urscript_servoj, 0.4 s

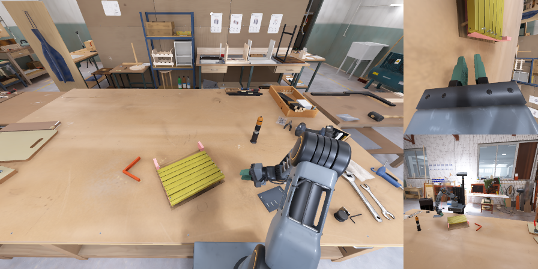R joints 29 44 112 69 66 -49, 480 -51 846, 31 80 -51, 41 37 83, 17. Torso joints 470. Base. Camera 25 167 1507, 76 1 -65, 1 -100 0
servoj([0.5097, 0.7700, 1.9471, 1.2103, 1.1434, -0.8577])
rq_move(208)
set_torso([0.470])
set_base([0.000, 0.000, 0.0000])

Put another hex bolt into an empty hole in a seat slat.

servoj([0.6457, 0.7606, 2.0777, 1.3522, 1.1412, -0.6410])
set_base([0.000, 0.000, 0.0001])
